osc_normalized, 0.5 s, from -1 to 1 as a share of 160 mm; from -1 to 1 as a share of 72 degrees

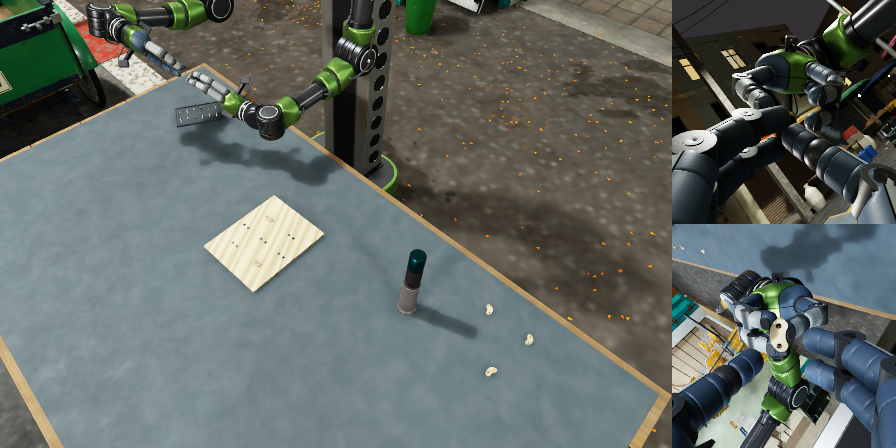R 565 -20 269, -43 70 -57, -27 -70 -66, 26, tips 0 -22 146, 12 21 147, -12 21 147. L 544 22 240, 46 -70 55, -26 -70 -66, 0, tips 0 7 144, 12 -5 146, -12 -6 146. Base. Camera 1050 1079 992, -44 -45 -78, -71 70 0

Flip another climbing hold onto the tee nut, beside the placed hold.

[-0.087, -0.268, -0.007, -0.047, -0.037, -0.094, 0.59, 0.000, 0.000, 0.000, 0.000, 0.000, 0.000, 0.000, 0.000, 0.000, 0.069, 0.231, -0.083, 0.041, 0.254, 0.099, 1.00, 0.000, 0.000, 0.000, 0.000, 0.000, 0.000, 0.000, 0.000, 0.000, 0.000, 0.000, 0.000]
